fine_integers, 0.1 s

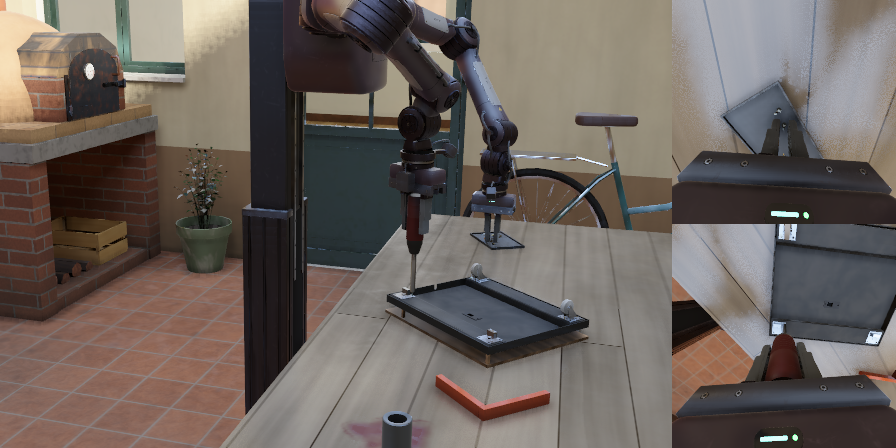R 263 -219 952, 0 1 -100, 85 -53 0, 35. L 377 367 778, 1 2 -100, -99 11 0, 11. Base. Camera 518 -1747 1367, -26 93 -26, 96 27 1
26336,-21861,95183,-27400,-15243,-17,3545,37687,36672,77770,-20822,23265,182,1115,0,0,0

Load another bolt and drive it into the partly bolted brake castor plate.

26390,-21853,95197,-27401,-15239,-29,37,37707,36914,77509,-20818,23257,176,1115,-1,2,3
